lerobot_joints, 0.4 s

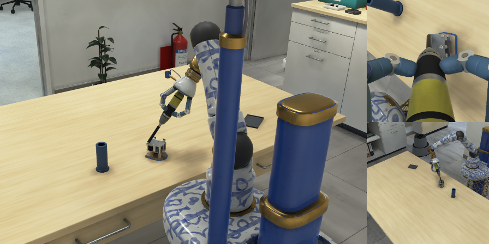R joints 12 34 -27 92 48 81 43, 514 -111 169, 11 58 -80, -12 -80 -59, 29, tips 0 -22 132, 23 10 132, -17 11 132. Torso joints 456. Base. Camera -744 821 884, 70 -56 -43, -61 -79 3
{"j1.pos": 12.3, "j2.pos": 34.4, "j3.pos": -26.5, "j4.pos": 92.3, "j5.pos": 47.7, "j6.pos": 80.8, "j7.pos": 43.4, "grip.pos": 20, "thumb_x.pos": 0.0, "thumb_y.pos": -21.9, "thumb_z.pos": 132.0, "index_x.pos": 23.1, "index_y.pos": 10.2, "index_z.pos": 131.7, "middle_x.pos": -16.7, "middle_y.pos": 10.8, "middle_z.pos": 131.5, "t1.pos": 455.7, "forward.pos": 0.0, "left.pos": 0.0, "turn_left.pos": 0.0}

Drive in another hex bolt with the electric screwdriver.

{"j1.pos": 12.3, "j2.pos": 34.3, "j3.pos": -26.6, "j4.pos": 92.2, "j5.pos": 47.6, "j6.pos": 80.9, "j7.pos": 43.4, "grip.pos": 10, "thumb_x.pos": 0.0, "thumb_y.pos": -6.1, "thumb_z.pos": 121.0, "index_x.pos": 3.8, "index_y.pos": -1.7, "index_z.pos": 118.6, "middle_x.pos": 1.3, "middle_y.pos": -1.1, "middle_z.pos": 116.5, "t1.pos": 455.9, "forward.pos": 0.0, "left.pos": 0.1, "turn_left.pos": 0.0}
